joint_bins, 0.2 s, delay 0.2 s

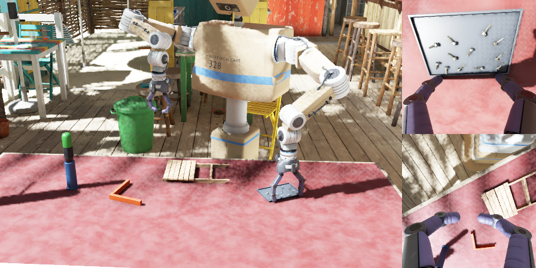R joints 113 24 -111 115 -71 13 89, 350 -189 224, 1 0 -100, 1 100 0, 28, tips 0 -22 130, 0 22 130. L joints 76 53 -110 92 -59 -16 92, 366 415 18, 7 9 -99, -81 58 -1, 96, tips 0 56 146, 0 -57 147. Torso joints 535. Base. Camera 1731 890 828, -79 -49 -37, -53 85 0

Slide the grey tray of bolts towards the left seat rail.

128 128 128 128 128 128 128 56 128 128 128 128 128 128 127 128 130 131 126 131 132 188 128 128 128 128 128 128 128 128 128 128
